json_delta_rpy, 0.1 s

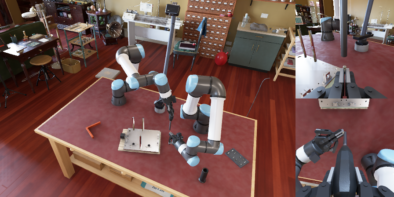R 344 211 334, -11 31 -94, -94 -34 -1, 32. L 363 238 123, -64 -76 -13, -77 64 0, 2. Camera 1371 488 1252, -72 -33 -61, -42 91 2

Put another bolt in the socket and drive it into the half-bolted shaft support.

{"right": {"grip": 0.26}, "left": {"position": {"x": -2.0, "y": -2.2, "z": 1.5}, "grip": 0.00}}
